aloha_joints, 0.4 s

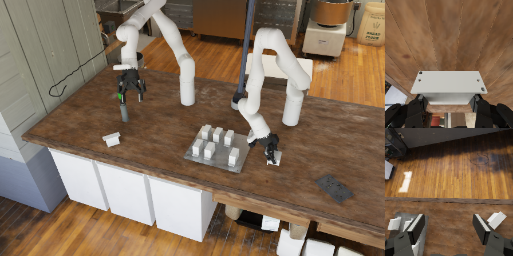R joints -51 22 -49 88 -1 48 9, 609 -382 352, 49 22 -84, 6 -97 -22, 85. L joints 34 41 16 104 23 50 52, 481 304 83, 0 51 -86, -100 0 0, 65. Camera 1689 368 1190, -72 -30 -62, -36 93 -3
[0.593, 0.723, 0.283, 1.808, 0.406, 0.873, 0.910, 0.77, -0.895, 0.382, -0.858, 1.541, -0.012, 0.845, 0.150, 1.00]

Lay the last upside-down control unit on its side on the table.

[0.604, 0.809, 0.300, 1.823, 0.395, 0.775, 0.882, 0.65, -1.149, 0.528, -1.045, 1.587, -0.061, 0.782, 0.513, 1.00]
